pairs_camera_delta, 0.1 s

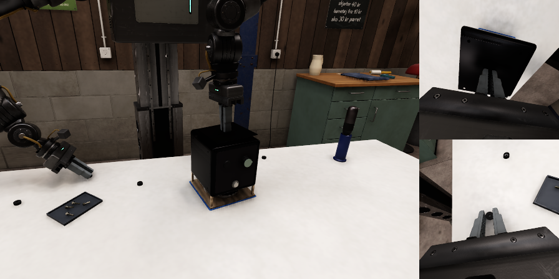R -407 111 804, 68 60 43, 21 39 -89, 17. L 46 -36 678, 4 93 37, -43 -32 84, 7. Base. Camera 447, 2 -92 -40

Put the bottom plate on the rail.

R: position x=+0 y=+0 z=+0 grip=-17 | L: position x=+0 y=+3 z=+2 grip=-7 | base forward=+0 left=+0 turn_left=+0.0
